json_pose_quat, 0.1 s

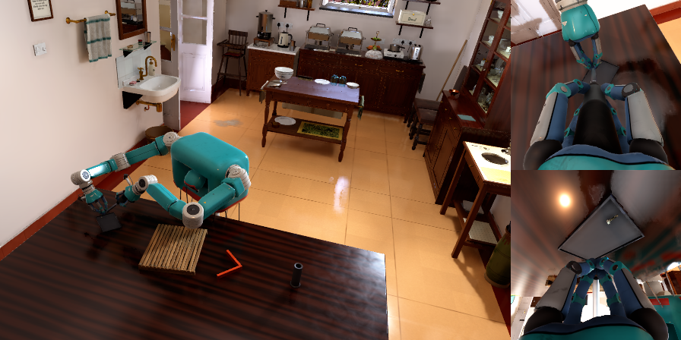R 539 -221 828, -24 44 -86, -92 18 35, 0, tips 0 -6 124, 6 0 124, 0 6 123, -5 0 124. L 482 -122 925, 32 -65 -69, -61 -70 38, 22, tips 0 18 122, 20 0 122, 0 -17 122, -15 0 122. Base. Camera 1261 1415 2069, -66 -57 -49, -69 72 8
{"right": {"position": [0.539, -0.221, 0.828], "rotation": [0.038, -0.585, 0.768, 0.258], "gripper": 0.000, "thumb": [0.000, -0.006, 0.124], "index": [0.006, 0.000, 0.124], "middle": [0.000, 0.006, 0.123], "ring": [-0.005, 0.000, 0.124]}, "left": {"position": [0.482, -0.122, 0.925], "rotation": [0.292, 0.883, -0.256, 0.265], "gripper": 0.022, "thumb": [0.000, 0.018, 0.122], "index": [0.020, 0.000, 0.122], "middle": [0.000, -0.017, 0.122], "ring": [-0.015, 0.000, 0.122]}, "base": [0.000, 0.000, 0.000]}

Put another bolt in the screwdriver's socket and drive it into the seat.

{"right": {"rotation": [0.037, -0.584, 0.769, 0.257], "thumb": [0.000, 0.008, 0.116], "index": [-0.013, 0.000, 0.112], "middle": [0.000, -0.013, 0.112], "ring": [0.013, 0.000, 0.112]}, "left": {"rotation": [0.293, 0.883, -0.255, 0.265], "gripper": 0.007, "thumb": [0.001, -0.001, 0.111], "index": [-0.013, -0.006, 0.100], "middle": [0.004, 0.016, 0.096], "ring": [0.010, -0.006, 0.106]}}
